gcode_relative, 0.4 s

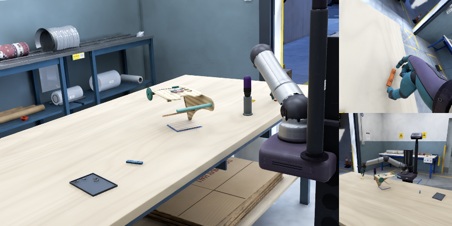R 398 -618 20, 0 1 -100, -46 -89 -1, 44, tips 15 6 119, 15 87 121, 7 44 74, -10 40 66, -21 39 59. Base. Camera -509 1482 622, 59 -75 -28, -79 -60 -6

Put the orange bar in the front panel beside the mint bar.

G91 G1 X0.1 Y-0.2 Z-5.0 A0.0 B0.0 C0.0 S44.1
